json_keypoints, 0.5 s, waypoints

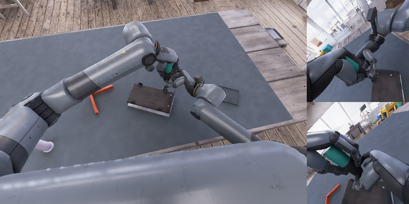R 491 -109 166, 26 90 -34, 92 -34 -20, 13, tips 16 27 107, 26 67 109, 6 45 63, -14 43 56. L 488 -114 210, -1 -2 -100, -26 96 -2, 25, tips 18 -26 123, 25 -67 124, 6 -68 124, -14 -61 121. Base. Camera 112 -7 691, 45 -6 -89, -12 -99 0
{"right": {"points": [459.1, -217.7, 206.7, 475.5, -103.7, 169.0, 505.6, -114.9, 162.6], "thumb": [16.3, 26.7, 107.1], "index": [25.8, 67.2, 109.1], "middle": [5.6, 44.7, 63.3], "ring": [-13.6, 42.8, 56.2]}, "left": {"points": [489.2, -111.4, 330.3, 482.5, -92.2, 210.0, 494.2, -135.5, 210.8], "thumb": [17.9, -26.4, 123.5], "index": [25.4, -67.4, 124.5], "middle": [5.6, -67.9, 124.1], "ring": [-13.9, -61.4, 121.3]}, "base": [0.0, 0.0, 0.000]}

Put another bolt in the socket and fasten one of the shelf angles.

{"right": {"points": [459.2, -217.9, 206.5, 481.3, -106.0, 167.9, 500.0, -112.9, 164.0], "thumb": [20.0, 47.9, 98.1], "index": [23.8, 43.9, 95.6], "middle": [5.6, 44.7, 63.2], "ring": [-13.4, 42.4, 56.3]}, "left": {"points": [491.0, -111.8, 320.5, 485.7, -99.0, 200.4, 493.6, -128.3, 200.7], "thumb": [21.9, -65.4, 106.5], "index": [23.4, -42.9, 115.0], "middle": [4.6, -54.1, 118.9], "ring": [-13.9, -61.3, 121.3]}, "base": [0.1, 0.0, 0.001]}
